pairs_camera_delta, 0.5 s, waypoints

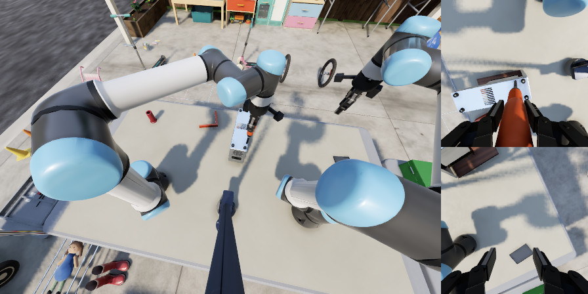R 522 -176 631, 0 49 87, 64 -67 37, 60. L 142 -96 644, 2 48 88, -43 80 -43, 42. Camera 846, 0 -49 -87

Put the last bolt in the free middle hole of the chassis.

R: position x=+0 y=+0 z=+0 | L: position x=+3 y=-1 z=+0 rotation rx=-0.3 ry=-0.1 rz=+0.0 grip=-9
